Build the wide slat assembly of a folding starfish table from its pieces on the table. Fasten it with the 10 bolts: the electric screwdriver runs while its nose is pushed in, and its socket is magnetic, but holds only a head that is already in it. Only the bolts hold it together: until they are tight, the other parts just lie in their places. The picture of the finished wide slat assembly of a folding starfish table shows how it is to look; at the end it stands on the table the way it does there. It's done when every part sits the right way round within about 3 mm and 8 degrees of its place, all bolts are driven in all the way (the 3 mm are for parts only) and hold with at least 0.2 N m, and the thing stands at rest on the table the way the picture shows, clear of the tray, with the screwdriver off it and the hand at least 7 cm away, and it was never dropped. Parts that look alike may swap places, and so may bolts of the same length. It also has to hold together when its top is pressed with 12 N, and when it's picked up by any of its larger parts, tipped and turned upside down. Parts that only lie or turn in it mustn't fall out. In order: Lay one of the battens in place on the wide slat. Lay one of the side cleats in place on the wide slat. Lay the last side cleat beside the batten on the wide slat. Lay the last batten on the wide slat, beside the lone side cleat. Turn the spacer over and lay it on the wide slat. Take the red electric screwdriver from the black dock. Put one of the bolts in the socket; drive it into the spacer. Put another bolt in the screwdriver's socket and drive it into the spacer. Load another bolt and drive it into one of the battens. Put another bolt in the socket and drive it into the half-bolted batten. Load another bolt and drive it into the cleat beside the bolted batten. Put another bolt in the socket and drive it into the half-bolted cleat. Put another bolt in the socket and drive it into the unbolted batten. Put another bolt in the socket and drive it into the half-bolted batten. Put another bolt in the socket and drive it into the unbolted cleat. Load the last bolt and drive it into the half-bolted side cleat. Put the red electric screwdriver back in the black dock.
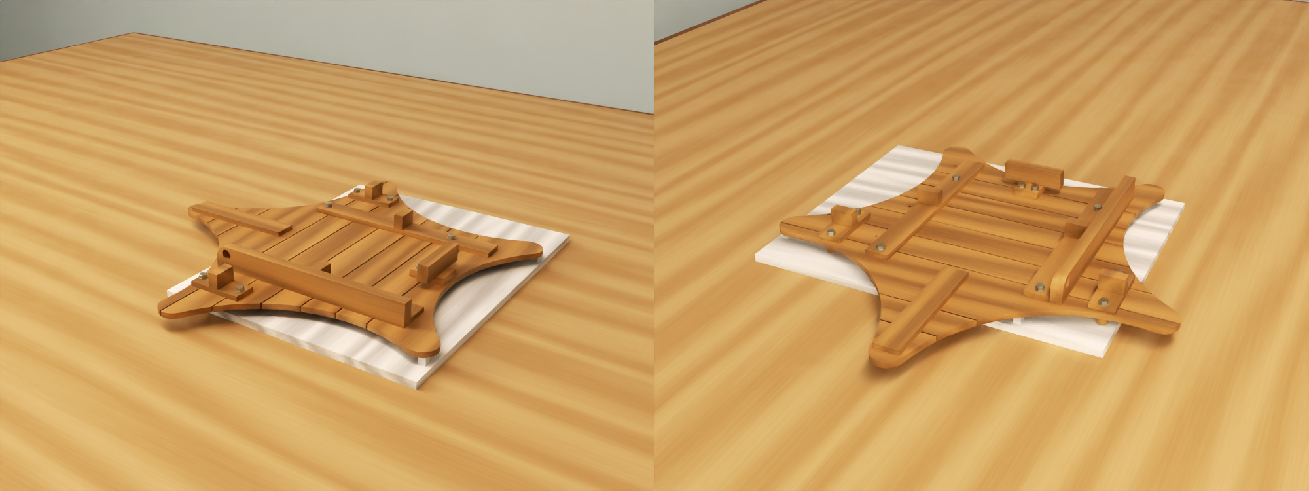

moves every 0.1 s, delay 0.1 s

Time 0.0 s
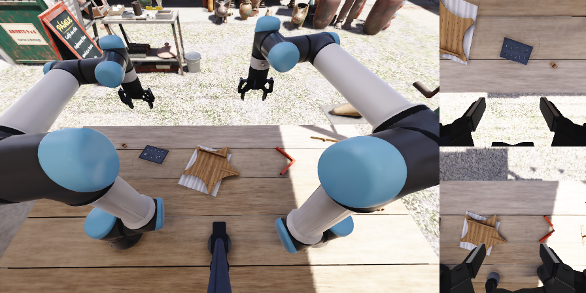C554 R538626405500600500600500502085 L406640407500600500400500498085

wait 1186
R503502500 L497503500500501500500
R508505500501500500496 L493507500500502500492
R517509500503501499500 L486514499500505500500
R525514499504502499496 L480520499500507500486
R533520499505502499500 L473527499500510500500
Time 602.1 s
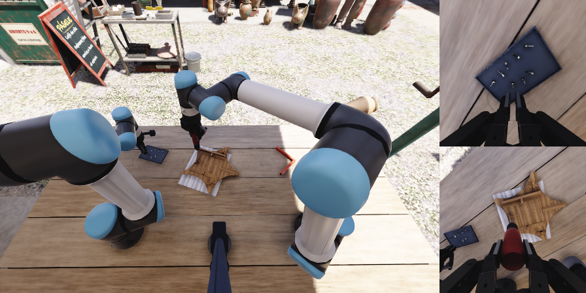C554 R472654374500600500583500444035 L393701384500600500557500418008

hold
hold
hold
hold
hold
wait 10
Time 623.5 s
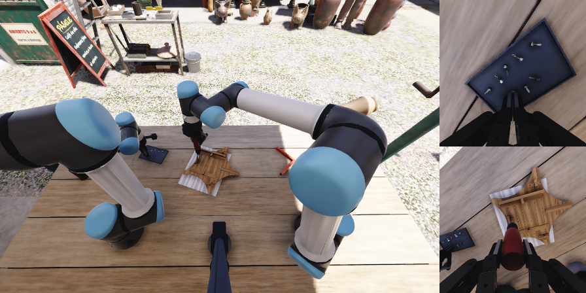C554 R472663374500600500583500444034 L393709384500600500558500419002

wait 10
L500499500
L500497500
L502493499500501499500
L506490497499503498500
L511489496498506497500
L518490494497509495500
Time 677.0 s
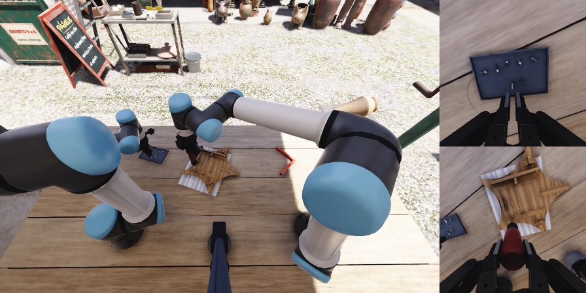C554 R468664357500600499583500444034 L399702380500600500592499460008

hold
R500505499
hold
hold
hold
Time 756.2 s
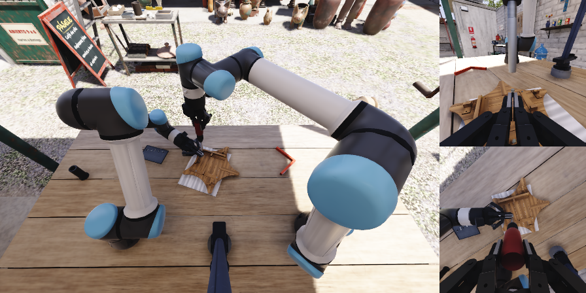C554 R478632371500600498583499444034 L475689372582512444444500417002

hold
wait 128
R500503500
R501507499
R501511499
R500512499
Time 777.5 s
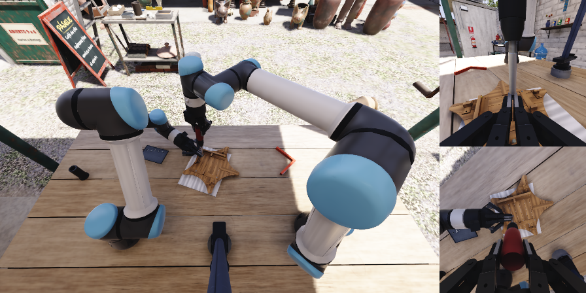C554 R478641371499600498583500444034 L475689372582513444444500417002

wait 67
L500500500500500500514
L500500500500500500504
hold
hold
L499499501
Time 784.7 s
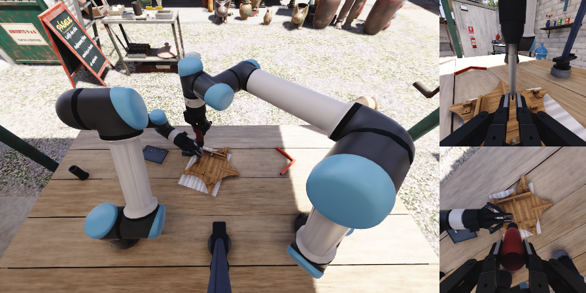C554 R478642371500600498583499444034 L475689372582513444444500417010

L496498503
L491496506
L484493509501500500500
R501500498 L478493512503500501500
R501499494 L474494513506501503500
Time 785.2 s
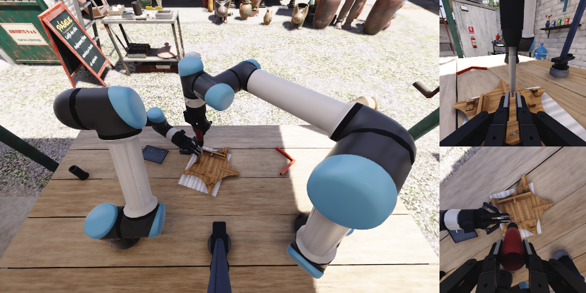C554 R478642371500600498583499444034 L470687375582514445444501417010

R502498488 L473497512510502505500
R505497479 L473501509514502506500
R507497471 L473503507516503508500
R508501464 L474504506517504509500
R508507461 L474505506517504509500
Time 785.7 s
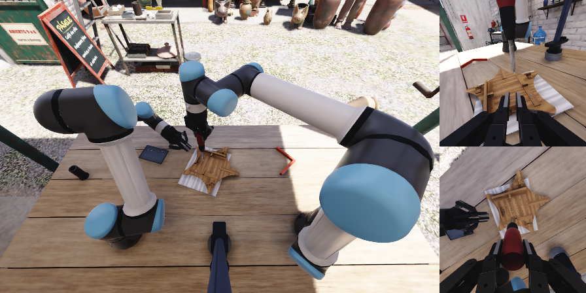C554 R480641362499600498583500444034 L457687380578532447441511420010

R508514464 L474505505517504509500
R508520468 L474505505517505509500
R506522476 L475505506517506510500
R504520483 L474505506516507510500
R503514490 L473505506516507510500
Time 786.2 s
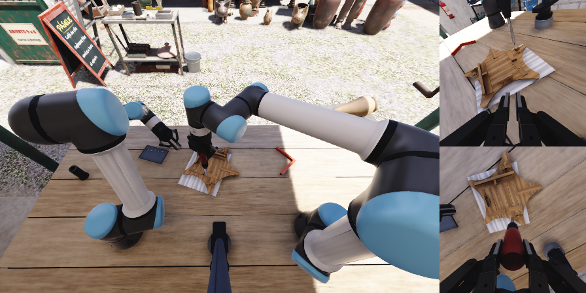C554 R484650344500600498583500444034 L442689383567559455432525431010

R501508494 L474505505516507511500
R500503497 L474504505515507511500
L474504506515508511500
L473505506515509511500
L474505506514509512500
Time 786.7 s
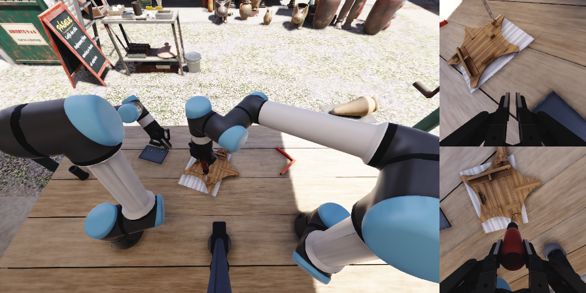C554 R484655341500600498583499444034 L427692387549581467419528449010

L474504506513509512500
L474504506513509512500
L476506505513509513500
L480507504512510513500
L486510504511510513500
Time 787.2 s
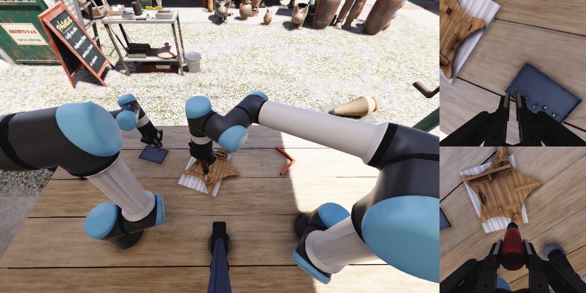C554 R484655341500600498583499444034 L413695390525595483407519470010

L491512503511509513500
L496512501509508511500
L499510500507507509500
L500507500505505507500
L500504500503503504500
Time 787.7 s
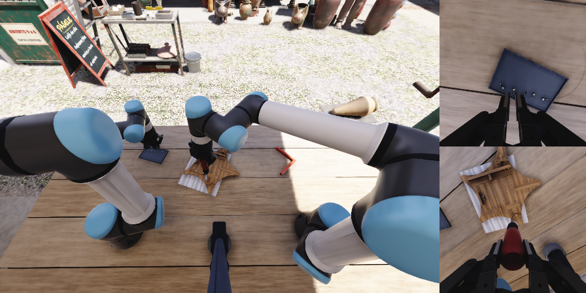C554 R484655341500600498583499444034 L408700391504600497401503487010

hold
hold
hold
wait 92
R500502499
R500506499
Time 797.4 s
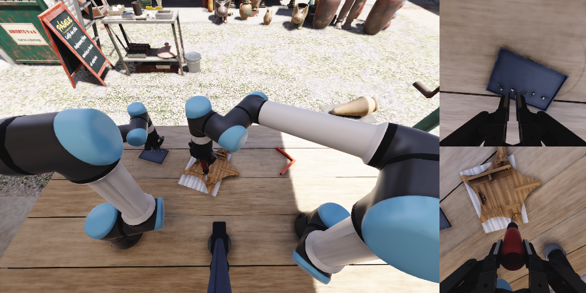C554 R484655341500600498583499444034 L408701391500600499401500490010

R499508499
R500509500
R500509500
R500509500
R500507500
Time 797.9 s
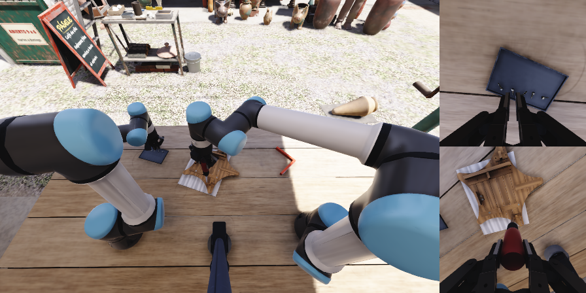C554 R484660341500600498583499444034 L408701391500600499401500490010

R500505500
R500505500
R500505500
R500504500
R500504500
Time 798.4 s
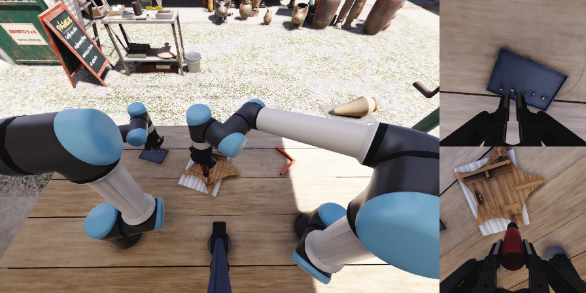C554 R484662341500600498583499444034 L408701391500600499401500490010

hold
R500504500
hold
hold
hold
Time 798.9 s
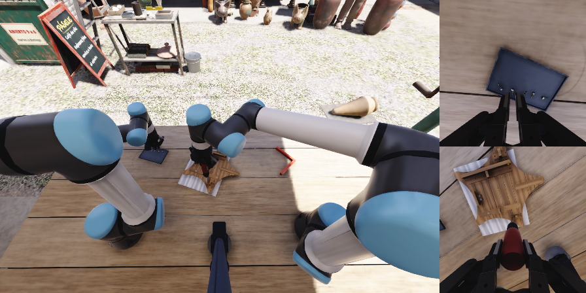C554 R484662341500600498583499444034 L408701391500600499401500490010

hold
hold
R501504500
R501505500
hold
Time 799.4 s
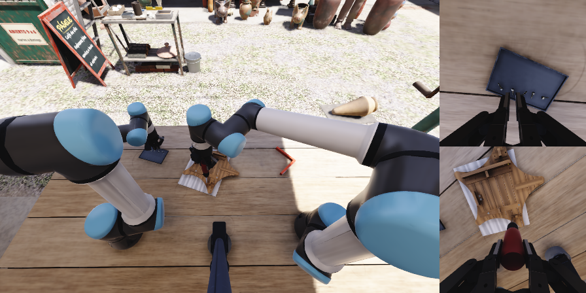C554 R484663341500600498583499444034 L408701391500600499401500490010

hold
hold
R500504500
R500505500
hold
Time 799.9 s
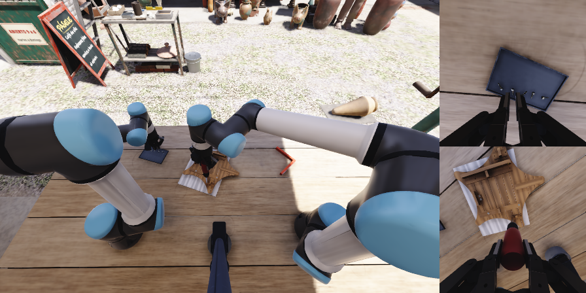C554 R484663341500600498583499444034 L408701391500600499401500490010

hold
hold
hold
R500505499
hold
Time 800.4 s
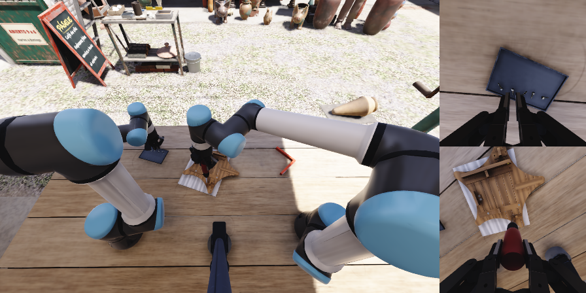C554 R484663341500600498583499444034 L408701391500600499401500490010

hold
hold
hold
R501505500
hold
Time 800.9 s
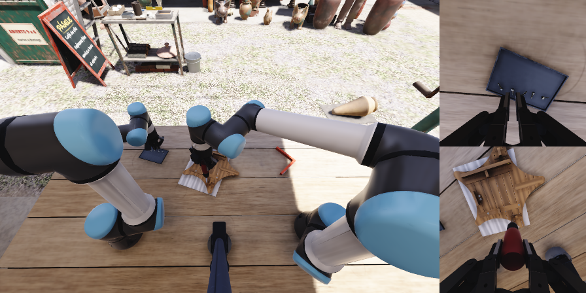C554 R484663341500600498583499444034 L408701391500600499401500490010

hold
R500504500
hold
R500505500
hold
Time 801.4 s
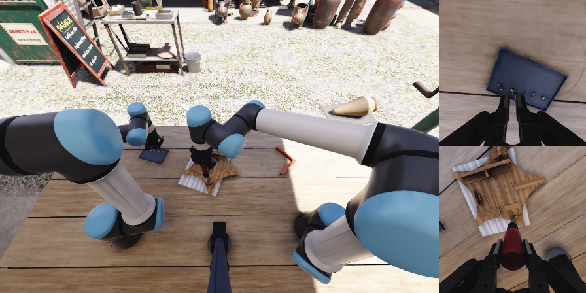C554 R484664341500600498583499444034 L408701391500600499401500490010

hold
hold
hold
hold
hold
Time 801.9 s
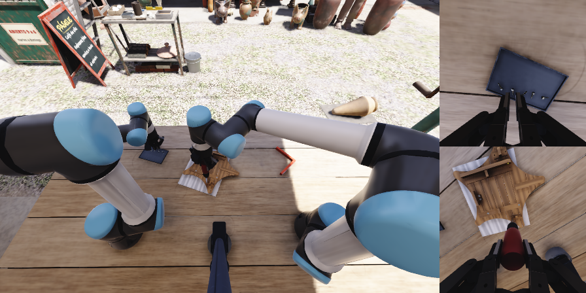C554 R484664341500600498583499444034 L408701391500600499401500490010

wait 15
L500503500
L500506500
L500510500
L500514500
L500514499
L500511500
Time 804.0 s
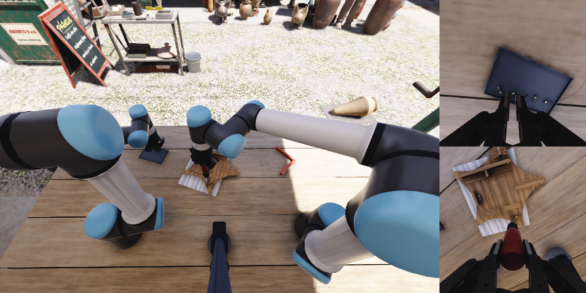C554 R484664341500600498583499444034 L408705391500600499401500490010

L500508500
L500505500
hold
L500500500500500500497
L500500500
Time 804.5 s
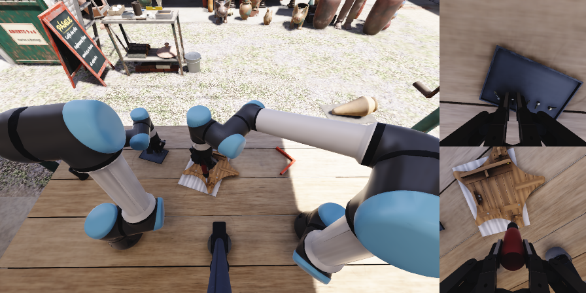C554 R484664341500600498583499444034 L408709391500600499401500490010

hold
hold
L500500500500500500497
L500500498
L500500495
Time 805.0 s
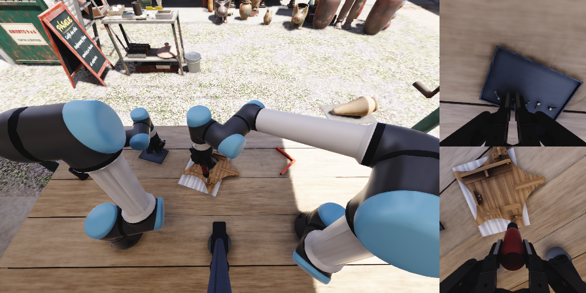C554 R484664341500600498583499444034 L408709391500600499401500490006

L500500492
L500500490
L500500490
L500500492500500500504
hold
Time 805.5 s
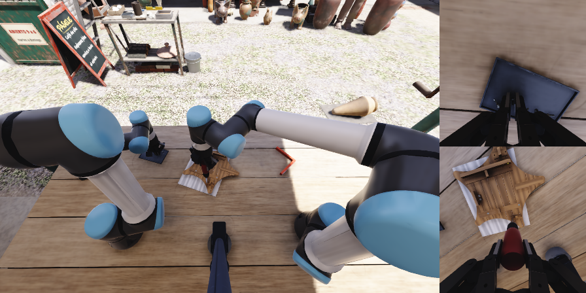C554 R484664341500600498583499444034 L408709387500600500401500490006

hold
L500500503
L500500506
L499500509
L499500509
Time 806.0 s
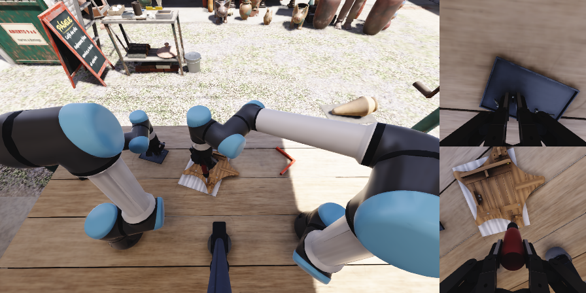C554 R484664341500600498583499444034 L408709388500600499401500490010

L499501506
L500502502
hold
hold
hold
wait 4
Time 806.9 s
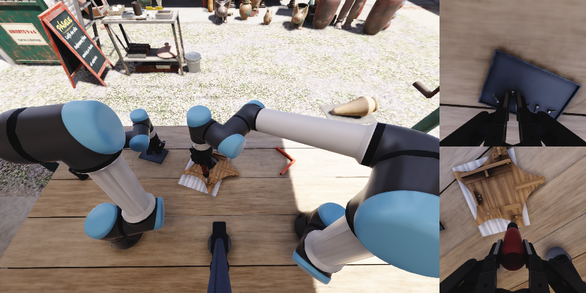C554 R484664341500600498583499444034 L408709390500600499401500490010

hold
L500501500500500500495
L500501500500500500495
L500501500500500500495
hold
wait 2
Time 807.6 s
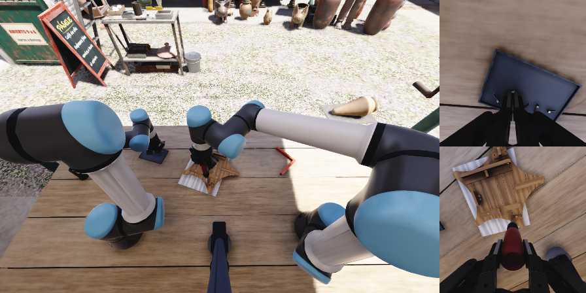C554 R484664341500600498583499444034 L408709390500600499401500490002

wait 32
L500499500
L500496500
L504491499500499499500
L509485498499497498500
L516481496497494496500
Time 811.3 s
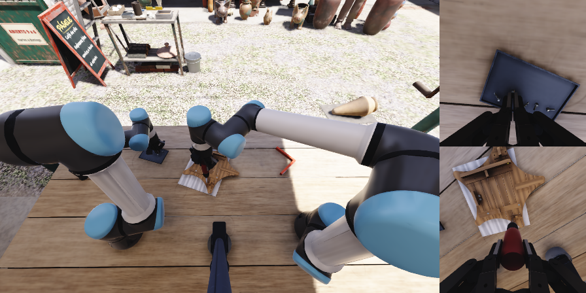C554 R484664341500600498583499444034 L409708390501600499401501489002

L523479493495492494500
L531479491493489493500
L536481490491487491500
L539485488490487490500
L541487488490487491500
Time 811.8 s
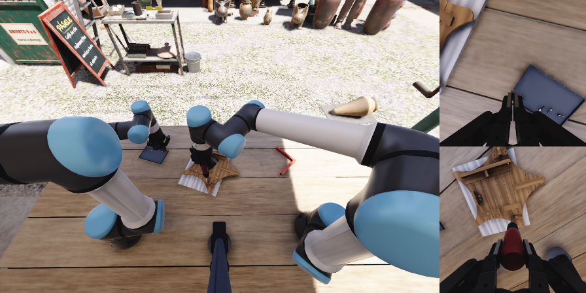C554 R484664341500600498583499444034 L422697386513599491405509472002

L543491487489486491500
L543494487489486491500
L543498487489487491500
L543500488488488492500
L542503488487487492500
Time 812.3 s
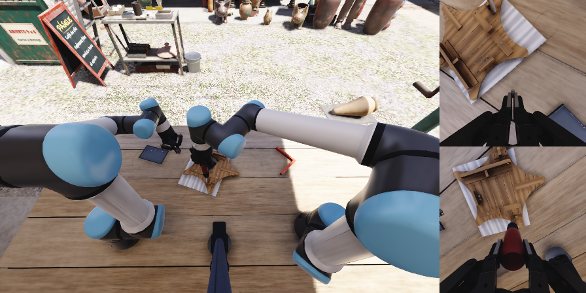C554 R484664341500600498583499444034 L445692379531593478417515446002

L542507488487487492500
L540511488487488492500
L537514488486488493500
L532515489487489494500
L527516490488490494500
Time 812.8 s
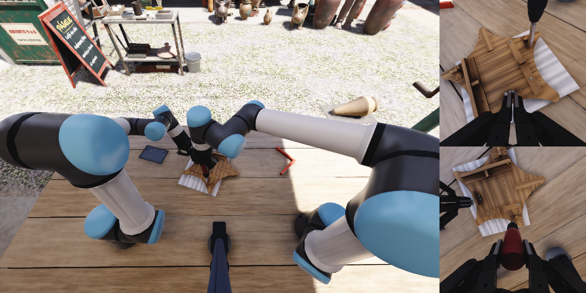C554 R484664341500600498583499444034 L467697372548581466433508426002

L519515492490492495500
L511513494493494496500
L506510496496497497500
L502508498498498499500
L500505500499499500500
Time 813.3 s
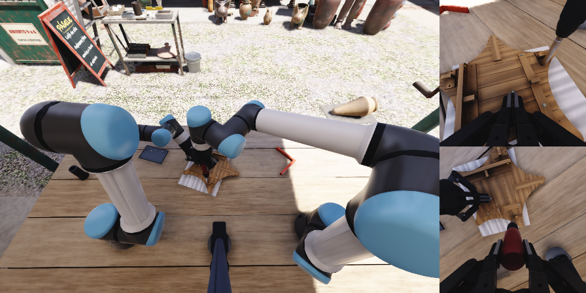C554 R484664341500600498583499444034 L477704369558571460443500418002

L500503500
hold
hold
hold
hold
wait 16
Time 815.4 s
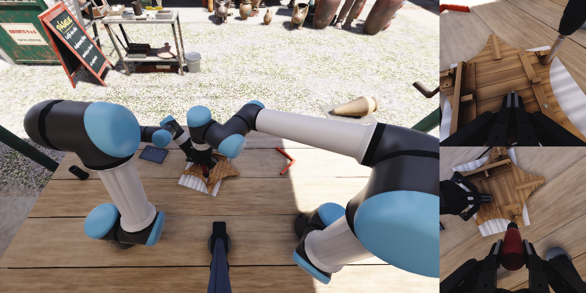C554 R484664341500600498583499444034 L477705368558571460444499417002

hold
hold
hold
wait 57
R500502500
R500500500
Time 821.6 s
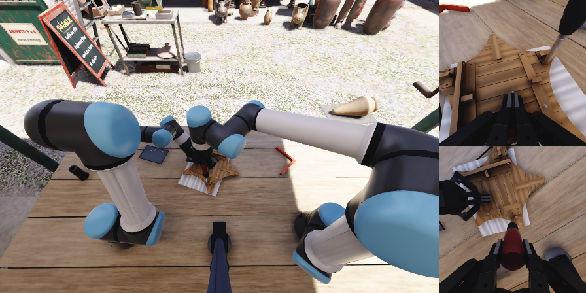C554 R484664341500600498583499444034 L477705368558571460444499417002

R500495500
R500489500
R500479502 L500499500
R499468504 L500496500500500499500
R498460506 L500491500498500497500
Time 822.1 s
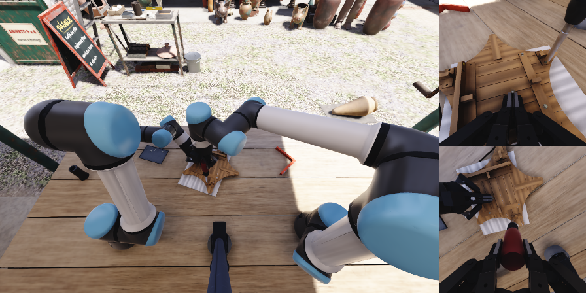C554 R484659341500600498583499444034 L477705368558571460444499417002

R498456509 L500488500496500495500
R497459514 L499488501494500492500
R495465520 L499489501492500488500
R492476530 L499490501490501486500
R490485538 L498490501490501486500
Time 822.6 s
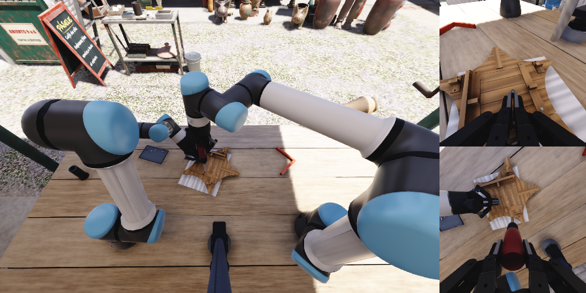C554 R483637348499600498583500444034 L476699369567559455444500417002

R489492541 L498490501490500485500
R490494539 L498490501489500485500
R493497529 L498490502489500485500
R496498518 L499490502489500485500
R498498508 L499491501490501485500
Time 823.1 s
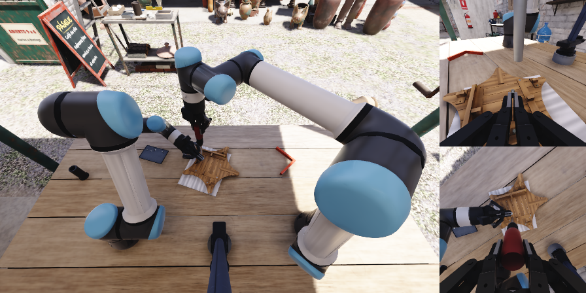C554 R477632368500600498583499444034 L475693369580527446444500417002

R499499502 L498492502491501487500
L498494501493500491500
L499497500496500494500
L500498500
hold
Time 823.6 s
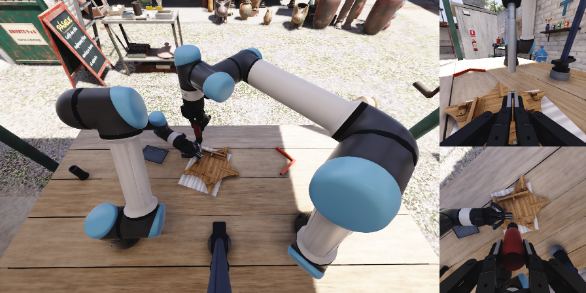C554 R477632369500600498583499444034 L475689370583508445444500417002

hold
hold
hold
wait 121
R500502499
R501507499
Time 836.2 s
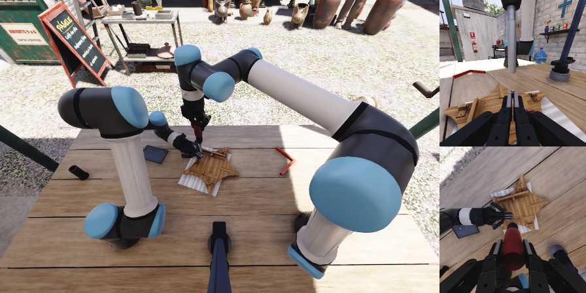C554 R477632369500600498583499444034 L475689370583507444444500417002

R501511499
R500513499
R500511500
R500509500
R500506500
